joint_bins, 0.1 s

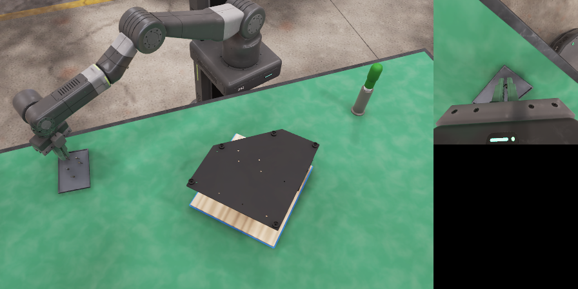R joints 80 75 22 6 84 -106, 148 -744 27, 10 5 -99, -43 90 0, 6. Torso joints 380. Camera 996 -699 1057, -49 31 -81, 53 85 0

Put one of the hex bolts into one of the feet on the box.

127 125 125 127 136 128 12 128
